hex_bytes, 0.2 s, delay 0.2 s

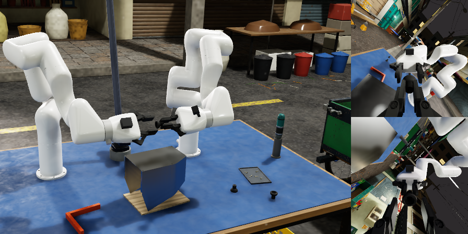R -69 567 1470, 90 0 43, -30 -70 64, 46. L -5 567 1501, -90 0 -44, -31 -71 63, 14. Camera 882, 2 34 94, 100 -5 0

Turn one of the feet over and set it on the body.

7FE7F980F8008008007C6800800800800800800FFF
